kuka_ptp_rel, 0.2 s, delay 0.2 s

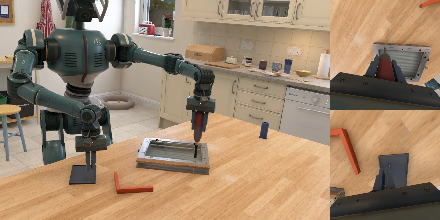R joints 71 17 -90 65 -105 77 60, 537 -83 53, 0 0 -100, -16 -99 0, 6. L joints 84 31 -80 42 82 -90 -32, 625 332 199, 1 -1 -100, -68 -73 0, 35. Torso joints 416. Base. Camera 1623 -395 614, -84 47 -28, 47 88 7

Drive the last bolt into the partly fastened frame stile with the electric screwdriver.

R: PTP_REL {A1 0.31, A2 0.16, A3 -0.45, A4 0.20, A5 0.34, A6 -0.28, A7 -7.82}
R: GRIP(8.0)
L: PTP_REL {A1 0.00, A2 0.03, A3 0.00, A4 0.08, A5 0.00, A6 -0.01, A7 0.05}
L: GRIP(0.7)
